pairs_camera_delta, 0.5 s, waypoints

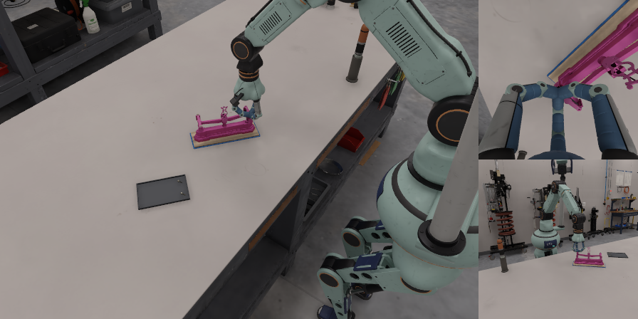R 36 -139 1170, 5 71 70, -50 -59 63, 0, tips 0 -7 132, 5 3 131, -5 2 131. Base. Camera 836, -1 -69 -73

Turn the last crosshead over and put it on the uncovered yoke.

position x=+0 y=+1 z=+1 rotation rx=+0.0 ry=+0.0 rz=-0.1 thumb thumb_x=+0 thumb_y=+2 thumb_z=-1 index index_x=-3 index_y=-3 index_z=-2 middle middle_x=+3 middle_y=-1 middle_z=-2 | base forward=+0 left=+0 turn_left=+0.0
